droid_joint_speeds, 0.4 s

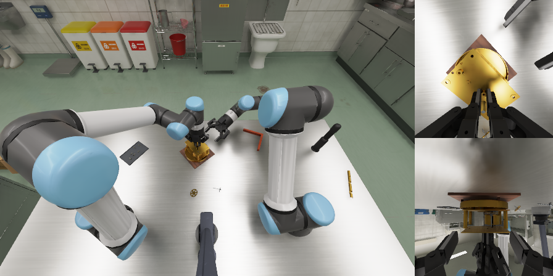R joints 7 37 93 75 37 29, 507 -34 85, -59 73 -34, -77 -63 0, 85. L joints 31 12 112 123 90 -154, 427 46 120, -1 1 -100, -9 -100 -1, 9. Camera -86 -1 856, 60 -1 -80, -2 -100 0

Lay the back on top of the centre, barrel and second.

[0.00, 0.00, 0.00, 0.00, 0.00, 0.00, 0.00, 0.00, 0.01, 0.01, 0.02, 0.00, 0.00, 1.00]
